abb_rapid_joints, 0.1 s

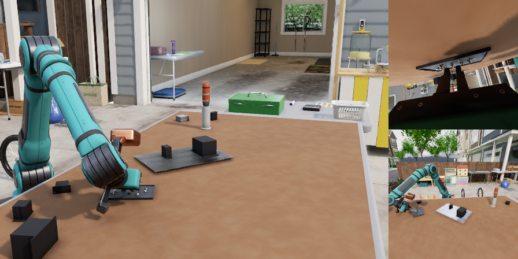R joints 42 27 91 34 105 -144, 650 -364 28, -11 81 -57, -99 -14 0, 14. Camera 1116 -1372 475, -25 94 -25, 97 26 0
MoveAbsJ [41.6,27.5,91.4,33.5,105.2,-143.9], vmax, fine, tool0;
g_MoveTo 14.3;

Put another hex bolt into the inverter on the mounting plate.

MoveAbsJ [41.6,27.7,91.9,33.4,104.7,-144.3], vmax, fine, tool0;
g_MoveTo 14.9;
